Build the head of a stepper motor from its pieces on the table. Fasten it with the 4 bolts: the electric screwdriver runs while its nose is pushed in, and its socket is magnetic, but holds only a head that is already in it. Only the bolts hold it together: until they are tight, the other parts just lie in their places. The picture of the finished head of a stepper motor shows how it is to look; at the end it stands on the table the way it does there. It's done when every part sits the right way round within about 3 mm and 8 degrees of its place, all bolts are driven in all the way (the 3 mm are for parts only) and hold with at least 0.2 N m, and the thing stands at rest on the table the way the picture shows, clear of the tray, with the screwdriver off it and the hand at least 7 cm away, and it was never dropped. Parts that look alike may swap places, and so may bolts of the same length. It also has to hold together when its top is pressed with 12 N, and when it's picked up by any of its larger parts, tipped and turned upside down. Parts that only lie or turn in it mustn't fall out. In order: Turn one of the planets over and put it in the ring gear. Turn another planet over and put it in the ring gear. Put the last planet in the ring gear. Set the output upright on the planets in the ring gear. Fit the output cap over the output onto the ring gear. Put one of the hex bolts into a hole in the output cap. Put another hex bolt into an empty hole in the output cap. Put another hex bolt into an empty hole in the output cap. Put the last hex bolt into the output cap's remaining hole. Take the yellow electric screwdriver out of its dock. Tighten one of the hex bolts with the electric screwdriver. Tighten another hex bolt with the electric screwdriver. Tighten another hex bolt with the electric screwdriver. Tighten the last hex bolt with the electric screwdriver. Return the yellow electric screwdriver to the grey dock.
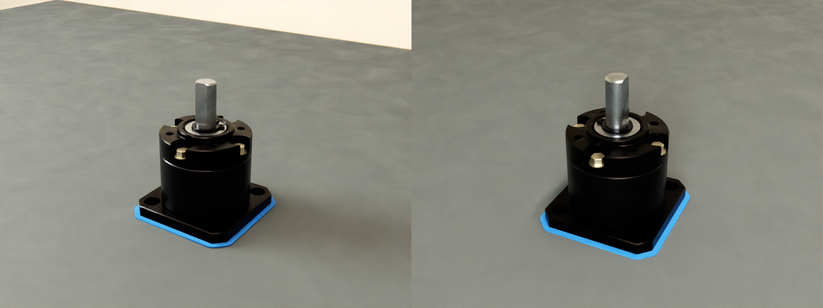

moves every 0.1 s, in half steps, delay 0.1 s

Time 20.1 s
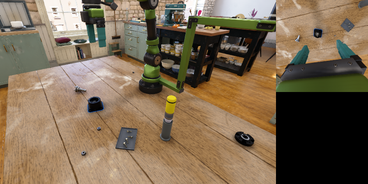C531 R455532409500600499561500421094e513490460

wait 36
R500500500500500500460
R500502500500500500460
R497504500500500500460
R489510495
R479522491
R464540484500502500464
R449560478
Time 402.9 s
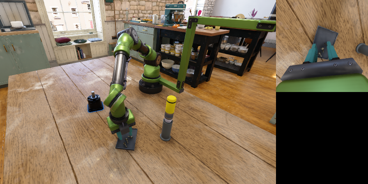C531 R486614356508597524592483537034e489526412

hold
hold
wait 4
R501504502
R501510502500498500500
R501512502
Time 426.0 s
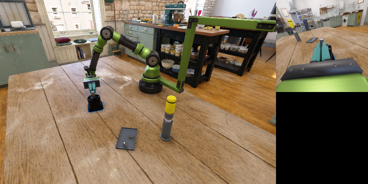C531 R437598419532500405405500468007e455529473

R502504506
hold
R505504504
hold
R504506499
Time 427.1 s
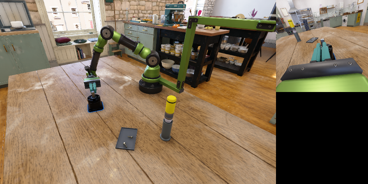C531 R438598419532500405405499468007e455529473

R498504497
R496504498
R496504501
R496504501
R497504502
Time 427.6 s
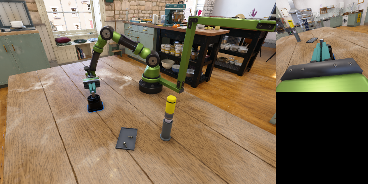C531 R437598419532500405405500468007e455529473

R496504505
hold
hold
R500502500
hold
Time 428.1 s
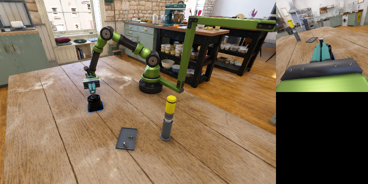C531 R437599419532501405405500468007e455530473

R500502500
R498504501
R498504501
R500504500
hold
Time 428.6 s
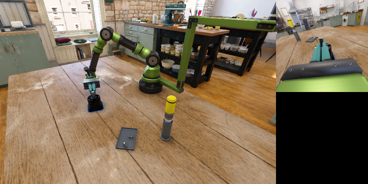C531 R437600419532501405405500468007e454530473

R500502500
R500504500
R500504500
R500504500
R500504500
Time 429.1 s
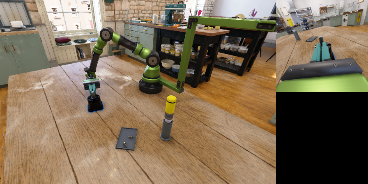C531 R437601419532501405405500468007e454531473

R500504500
R500506500500498500500
hold
R501506502500500500500
R501504502500500500500
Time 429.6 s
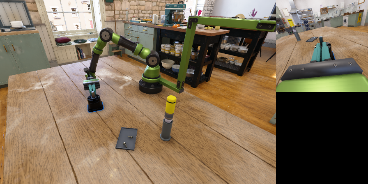C531 R437601419533499406406500467007e454532473

hold
R503504500499500498500
R500500500500500500500
hold
hold
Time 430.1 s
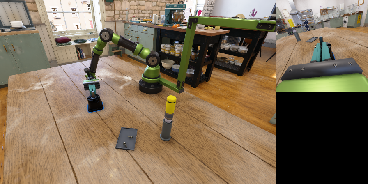C531 R437601419533499405405499467007e453533474

hold
hold
hold
hold
hold
R500500500500500500514
R500500500500500500509
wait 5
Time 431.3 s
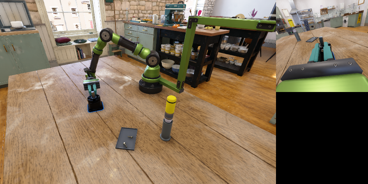C531 R437601419533499406406499467016e454532473

hold
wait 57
R500498500
R500494503
R499492508
R499490516503498500500
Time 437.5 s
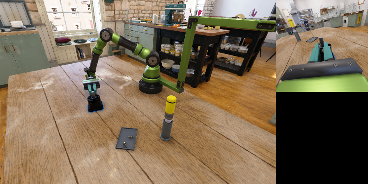C531 R437600419533499406406499467016e454532474

R504492519507492503518
R520498520511482505500
R542502517519472509500
R565508508525460514500
R582512500530452521500
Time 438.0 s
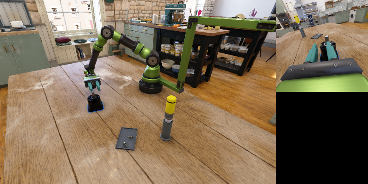C531 R440599424542506409409499458032e456527474

R588512498530448525500
R584512501529446526500
R578512503526444528500
R571512503521442532500
R565512505518442532500
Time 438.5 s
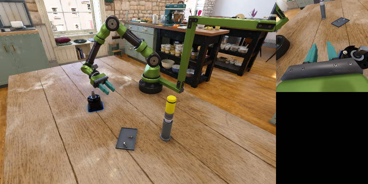C531 R464602424574543448443499418034e466514460

R560512504513442532500
R553510501509442533500
R546508499505442531500
R537506493501440532500
R527506486497440530500
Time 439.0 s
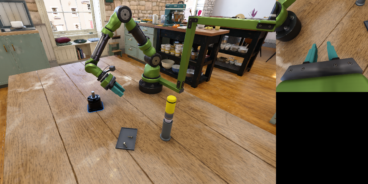C531 R480605425571570496495499400034e482504449

R520506480496440528500
R517506475492440526500
R511506465489438523500
R506506456487438519500
R502506449486438518500
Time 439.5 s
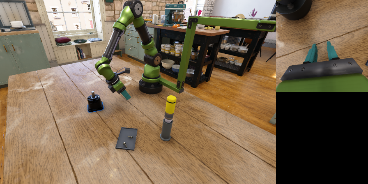C531 R485607419542587525552499415034e494499444

R498506440485436516500
R497506431484436512500
R495506422486436508500
R490506411486436505500
R488506405485436503500
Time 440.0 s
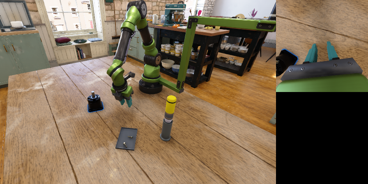C531 R485608401513595529592500461034e498500436

R493504401487438502500
R496502399491440501500
R498504398493442500500
R501506398494446499500
R501506403496450498500
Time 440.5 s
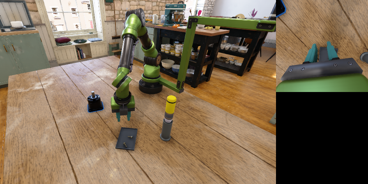C531 R484609373496598522598500520034e497509424

R501510416496456498500
R500516436497466500500
R501518457497478500500
R500518476497488500500
R500514490
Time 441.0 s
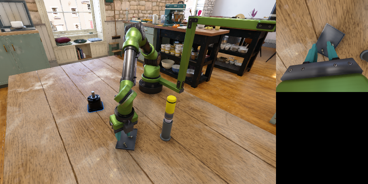C531 R484612353490598517585500553034e496521412

hold
R499502498
hold
hold
hold
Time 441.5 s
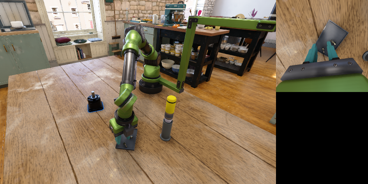C531 R484615351489598516583500556034e496522411

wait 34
R500500500500500500483
hold
hold
hold
hold
hold
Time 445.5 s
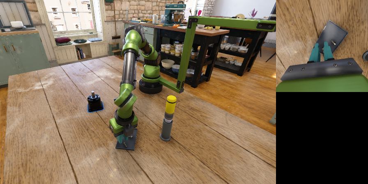C531 R484615351489598516583500556017e496522411

R500502500
R500506500
R501508502
R503512500500498500500
R502514499
R500512500
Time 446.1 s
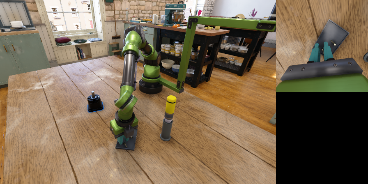C531 R484617351489598516583500556017e496523410

R500508500
R500504500
hold
R500500500
R500500500500500500483
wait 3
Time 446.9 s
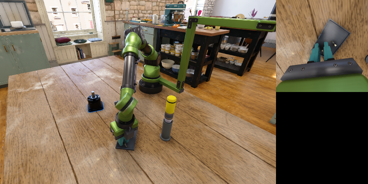C531 R484618351489598516583500556017e496524410

hold
hold
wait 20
R500494500
R498486501
R495474506504500502500
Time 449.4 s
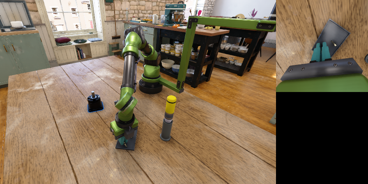C531 R484618351489598516583500556008e496524410

R488460514509500506500
R475446523517500513500
R457436536528500519500
R446434549538500525500
R436438558545500532500
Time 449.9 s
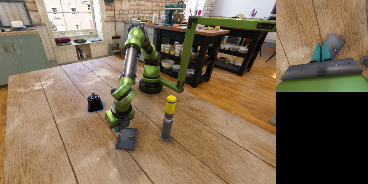C531 R477604358478592532582500557008e500520411

R428444564552500534500
R426452568556500536500
R426460571557500538500
R424472572557500538500
R424484569557500538500
